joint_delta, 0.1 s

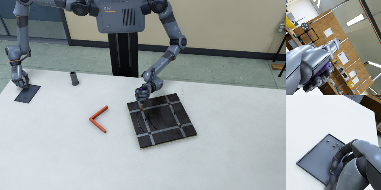R joints -11 109 -70 95 58 33 52, 265 -619 18, -1 24 -97, 99 -14 -4, 2, tips 18 33 107, 25 60 109, 6 44 75, -13 41 66. L joints 3 32 -40 104 39 26 75, 547 42 202, 25 -93 25, -92 -31 -22, 0, tips 69 -94 79, 25 -47 84, 6 -35 72, -13 -37 72. Torso joints 657. Base. Camera 1411 43 1087, -69 5 -73, 7 100 0

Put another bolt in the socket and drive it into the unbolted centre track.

R500500500500500500500500t500500500i500500500m500500500r500500500 L502501496493499505500500t498499500i500501497m500498497r500499497 B500500500
